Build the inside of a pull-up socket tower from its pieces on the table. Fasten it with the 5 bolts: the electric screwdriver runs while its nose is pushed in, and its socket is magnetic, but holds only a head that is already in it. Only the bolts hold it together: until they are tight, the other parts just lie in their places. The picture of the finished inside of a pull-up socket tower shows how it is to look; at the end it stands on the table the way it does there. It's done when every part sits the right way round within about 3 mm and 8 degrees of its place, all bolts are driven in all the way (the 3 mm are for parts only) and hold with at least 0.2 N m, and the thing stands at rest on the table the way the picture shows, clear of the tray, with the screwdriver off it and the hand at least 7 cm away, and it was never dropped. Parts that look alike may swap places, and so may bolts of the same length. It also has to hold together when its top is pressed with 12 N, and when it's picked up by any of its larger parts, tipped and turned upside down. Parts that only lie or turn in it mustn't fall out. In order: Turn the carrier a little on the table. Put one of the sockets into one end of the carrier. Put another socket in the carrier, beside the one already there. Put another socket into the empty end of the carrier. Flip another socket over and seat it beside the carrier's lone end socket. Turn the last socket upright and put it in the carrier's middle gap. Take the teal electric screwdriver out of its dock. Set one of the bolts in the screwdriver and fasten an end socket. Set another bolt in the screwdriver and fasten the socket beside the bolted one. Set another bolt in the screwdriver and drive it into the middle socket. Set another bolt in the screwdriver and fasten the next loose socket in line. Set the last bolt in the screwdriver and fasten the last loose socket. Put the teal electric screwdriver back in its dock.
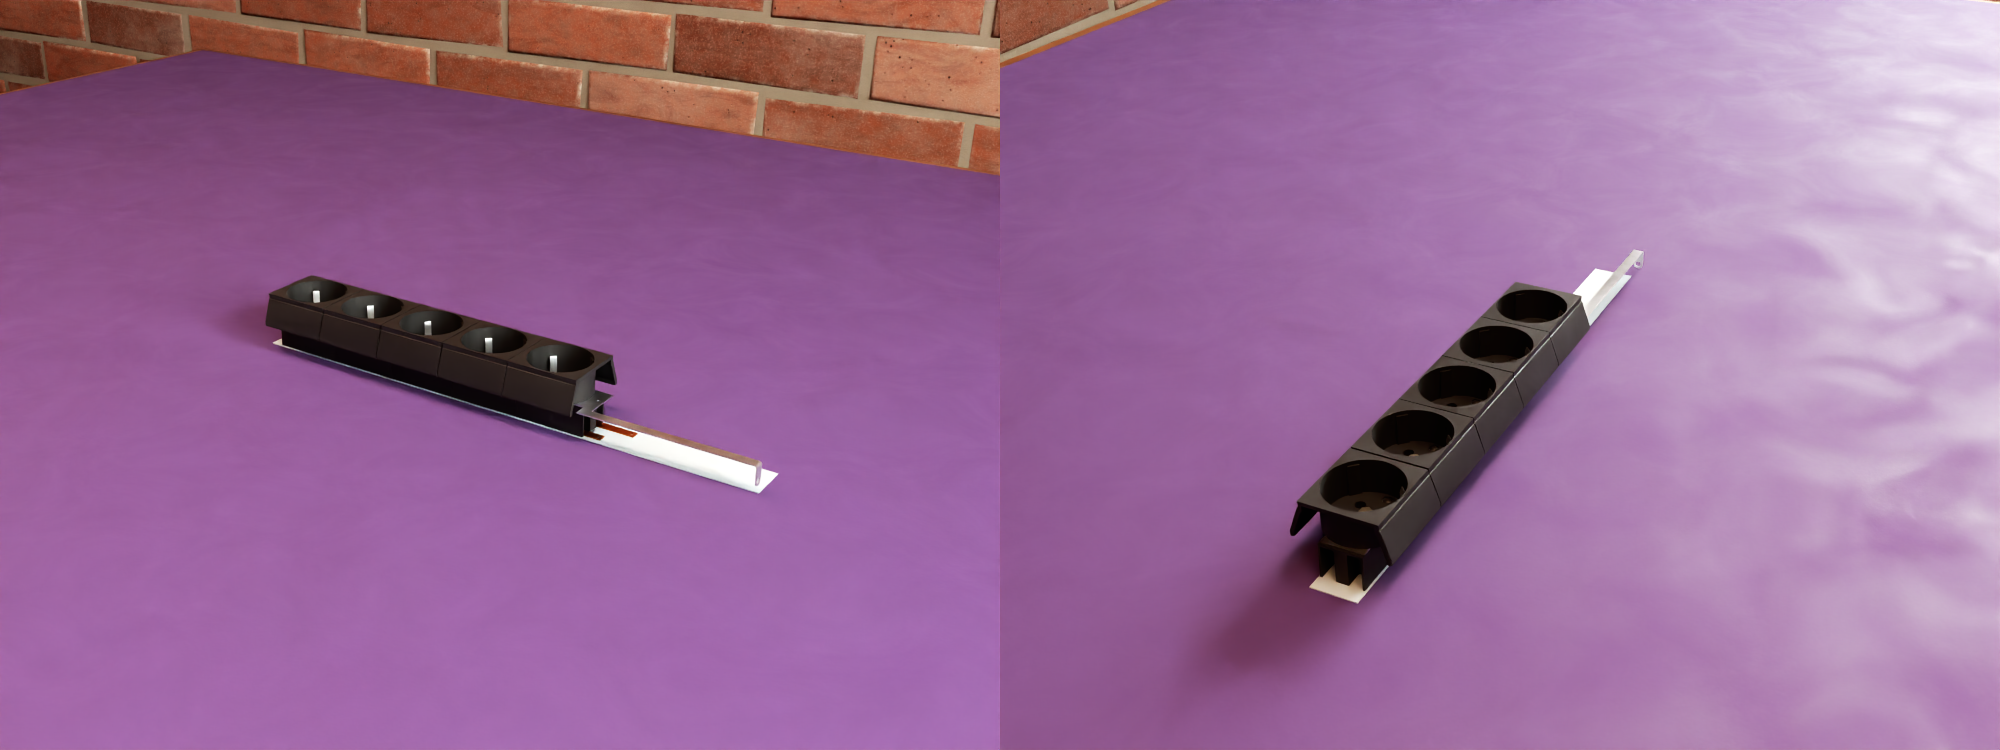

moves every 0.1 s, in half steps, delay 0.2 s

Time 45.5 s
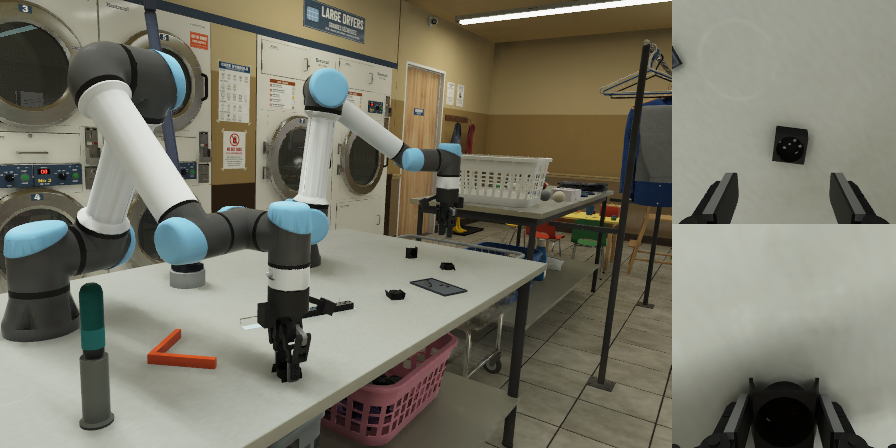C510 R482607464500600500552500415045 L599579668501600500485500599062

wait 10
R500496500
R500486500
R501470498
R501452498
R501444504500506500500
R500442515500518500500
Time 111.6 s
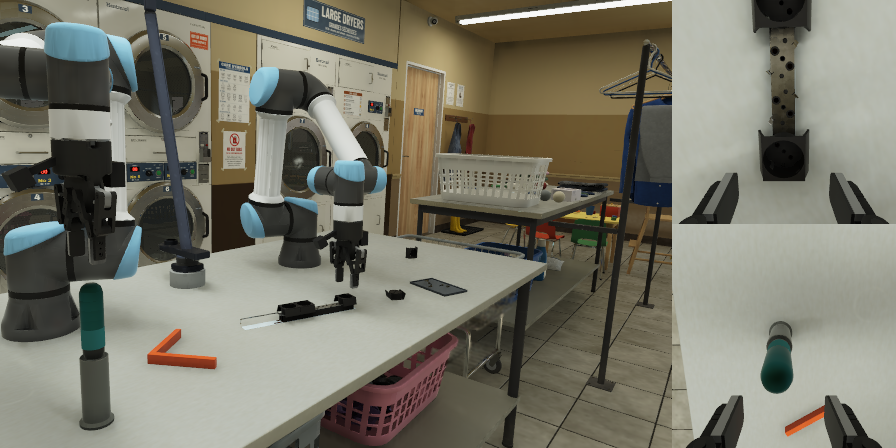C510 R413544423500600500422500563056 L512591558501600499448502585062

L544500520531556516500
L550498522533562523500
L552498522534566527500
L552496522530564532500
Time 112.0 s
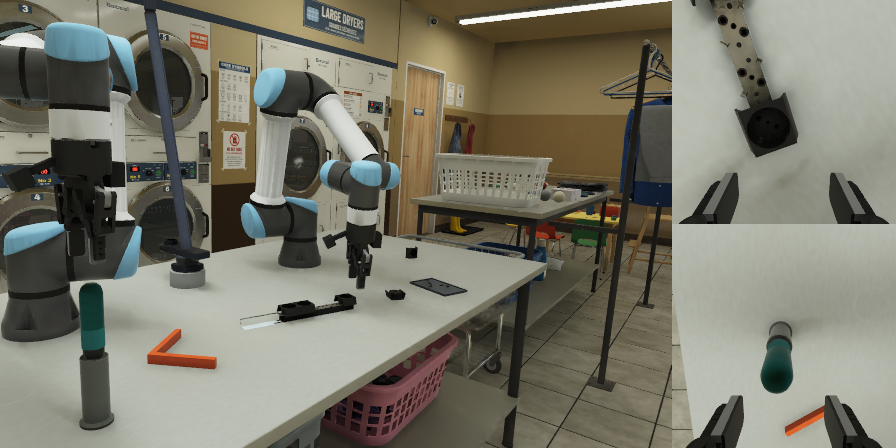C510 R413544423500600500422500563056 L519591562496598517479483596062

L552498522530562538500
L552498522529564542500
L550498522528562546500
L552498522526560552500
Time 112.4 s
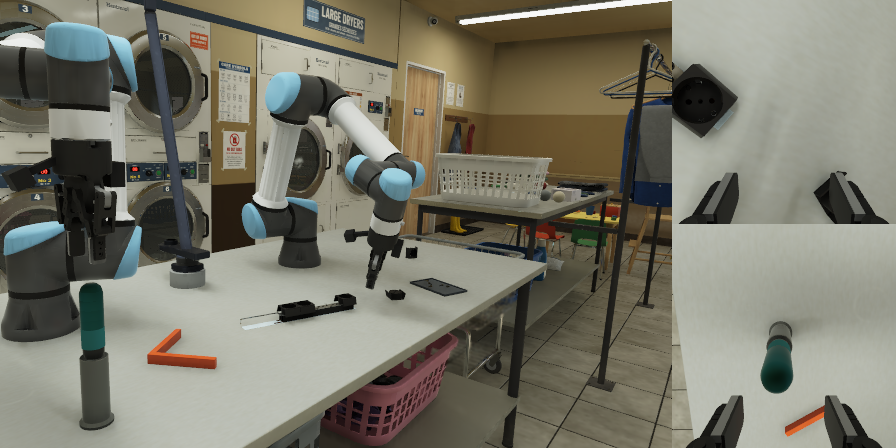C510 R413544423500600500422500563056 L530591567487590542532463587062

L550498522523556555500
L550500522522552557500
L544508520520544552500
L533518514516536545500
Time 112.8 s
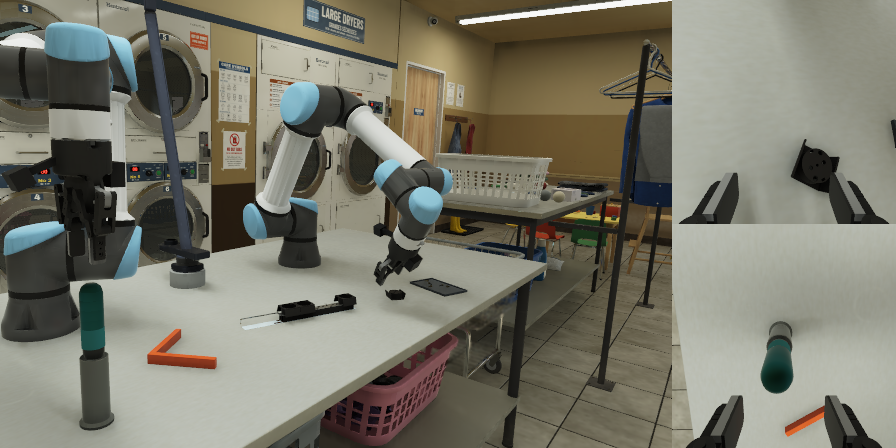C510 R413544423500600500422500563056 L541590572481574564578473556062

L524524510511524533500
L513526506507514519500
L505524504
L500516500
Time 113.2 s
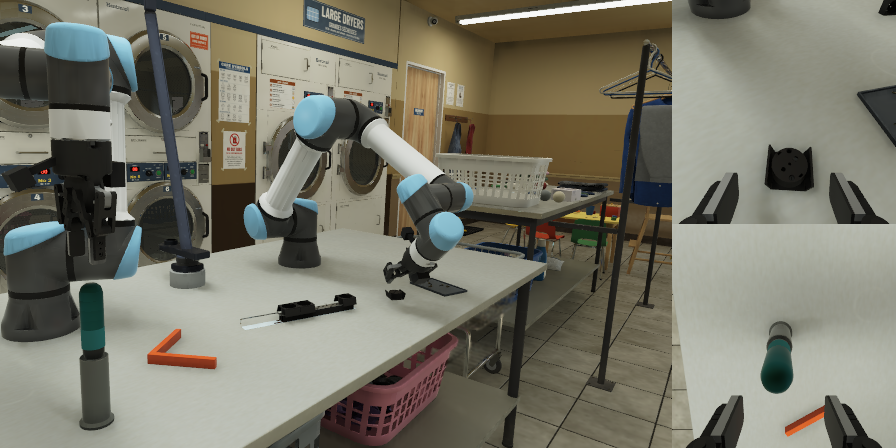C510 R413544423500600500422500563056 L549593575478560577595497530062

L500508500
hold
hold
hold
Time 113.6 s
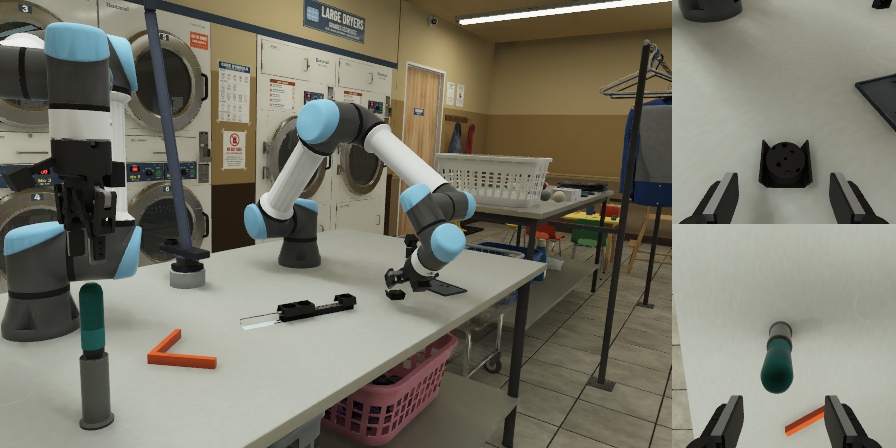C510 R413544423500600500422500563056 L550597575478558578596500527062

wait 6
L499502502
L497508510
L496516520500500500503
L493524529
L491528535500500500490
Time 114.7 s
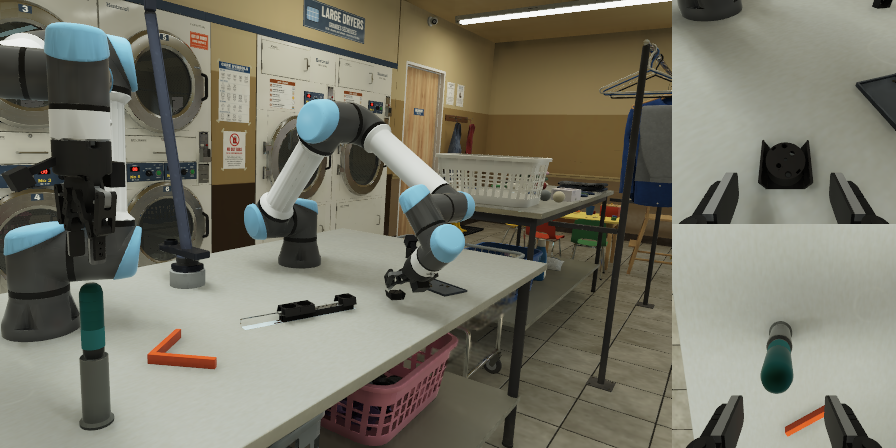C510 R413545423500600500422500563056 L549598576478558578596500527062

L493528531
L494520521
L496510513
L498504506
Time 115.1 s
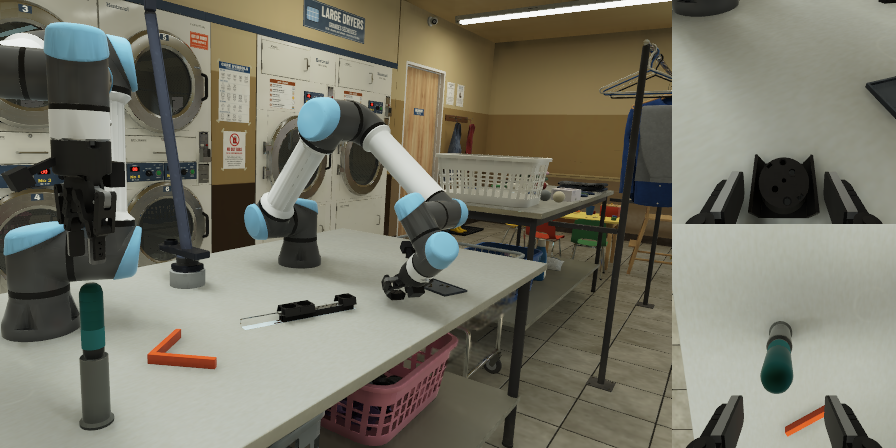C510 R413545422500600500422500563056 L548603583478558578596500528056

L499502502
hold
L500500500500500500483
hold
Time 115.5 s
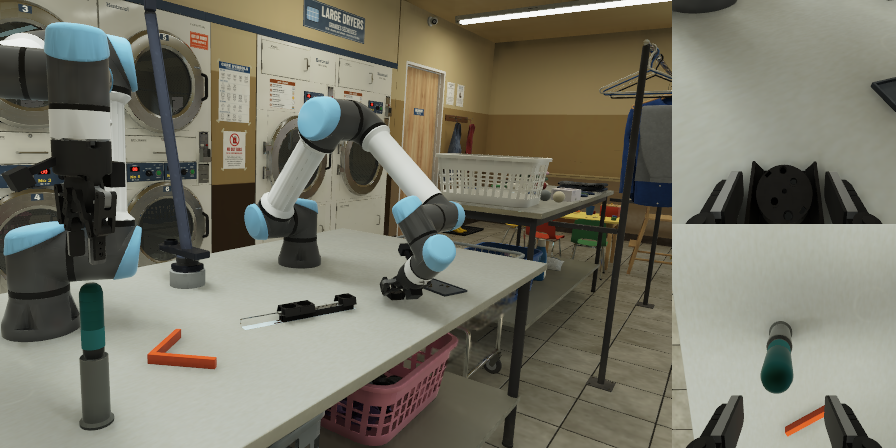C510 R413544423500600500422500563056 L547605585478558578596500528056

hold
hold
hold
L500500500500500500492
hold
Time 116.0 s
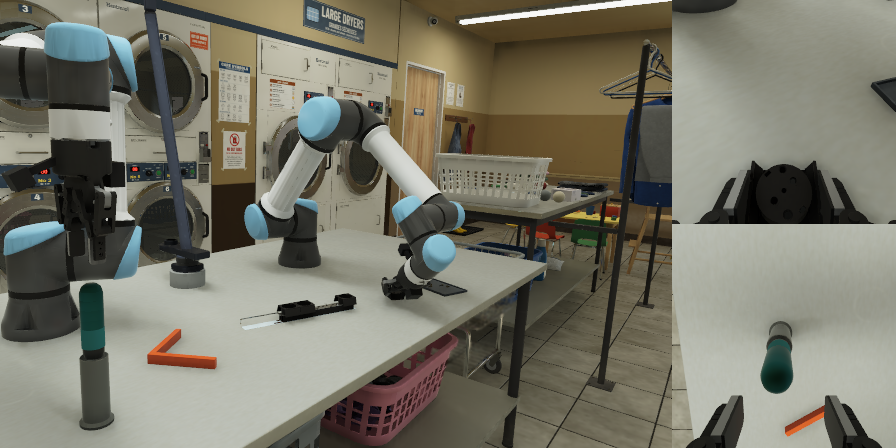C510 R413544423500600500422500563056 L547605585478558578596500528045

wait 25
L500498500
L500492500496502499500
L500486500485504495500
L501484502467508492500
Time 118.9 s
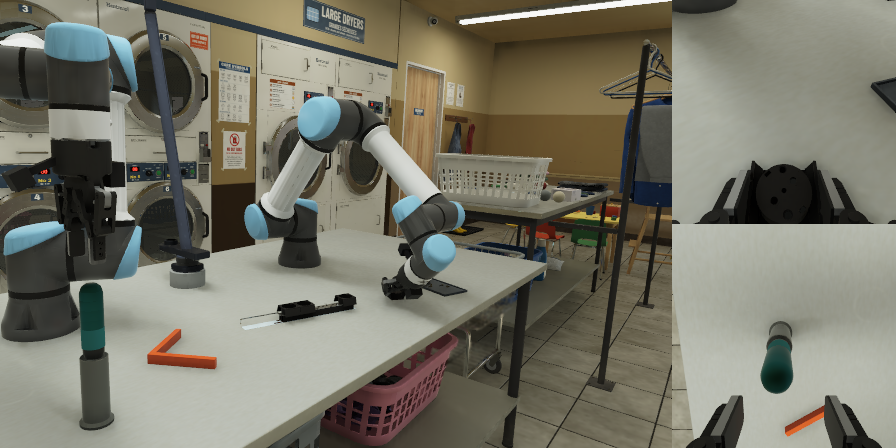C510 R413545423500600500422500563056 L547605585478558578596500527045

L501484504451510489500
L499486504439514488500
L498488506431516487500
L498492506428516489500
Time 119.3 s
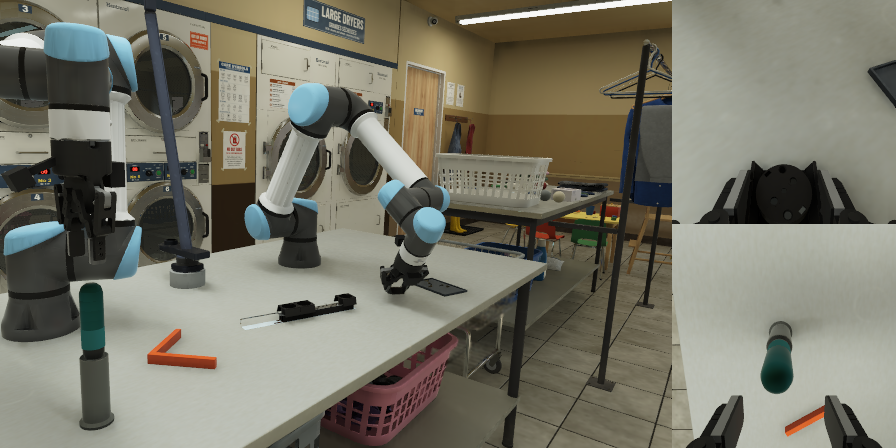C510 R413545422500600500422500563056 L547601585486578561598501521045

L498496506428514490500
L501500504427514492500
L501504504428514495500
L501506504428516497500
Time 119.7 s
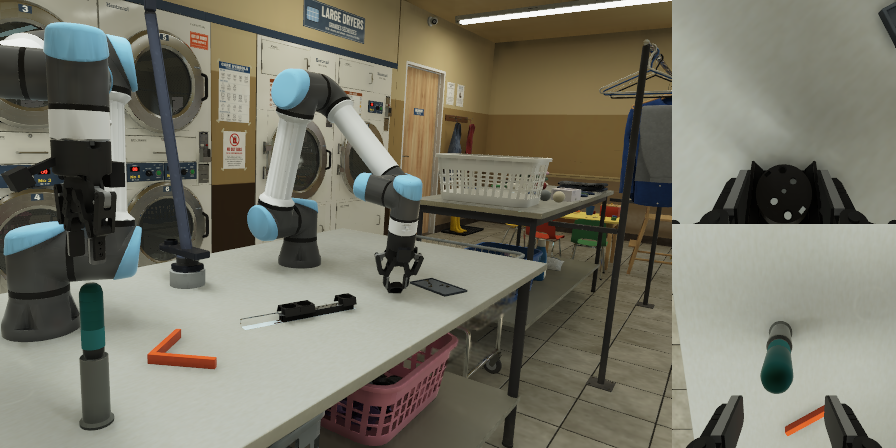C510 R413545423500600500422500563056 L547600586498599515600501510045

L501508502430516497500
L499512502433514500500
L499512502443512501500
L502512501460508502500
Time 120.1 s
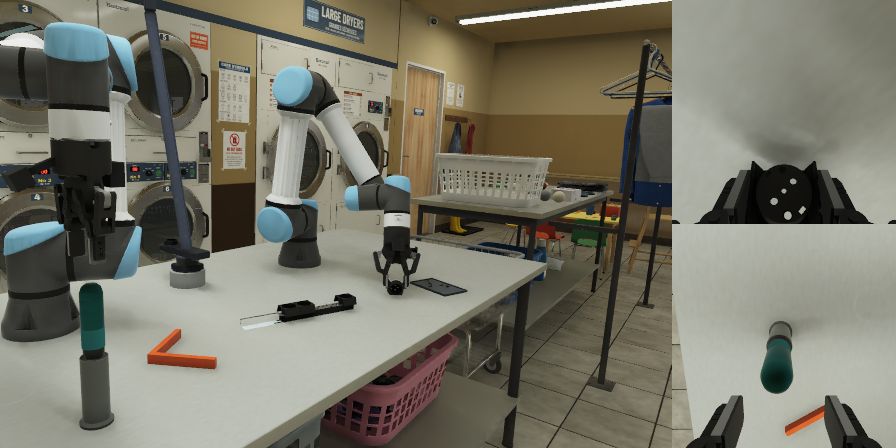C510 R413545423500600500422500563056 L548601587499594465600500497045

L502512501477504501500
L500508500
L500504500498500501517
L500502500
